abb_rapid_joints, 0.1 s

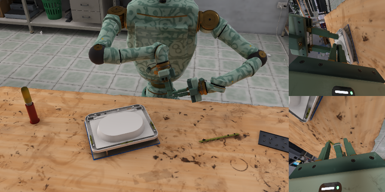R joints 89 11 -95 122 77 -97 -123, 386 73 149, 39 32 -86, -92 12 -37, 43. L joints 45 60 -60 117 136 -46 5, 392 97 145, 1 -94 -35, 38 32 -87, 5. Torso joints 281. Base. Camera 1470 75 937, -79 -10 -60, -12 99 0
T_ROB_R: MoveAbsJ [88.7,10.9,-95.2,122.3,77.5,-97.1,-122.7], vmax, fine, tool0;
T_ROB_R: g_MoveTo 42.6;
T_ROB_L: MoveAbsJ [44.5,60.1,-59.8,117.3,135.8,-45.7,5.4], vmax, fine, tool0;
T_ROB_L: g_MoveTo 5.0;
Set_torso [280.6];
Set_base [0.0,0.0,0.0];

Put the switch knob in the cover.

T_ROB_R: MoveAbsJ [89.1,8.9,-95.0,120.7,78.2,-97.3,-122.3], vmax, fine, tool0;
T_ROB_L: g_MoveTo 5.8;
Set_base [0.0,0.1,0.0];
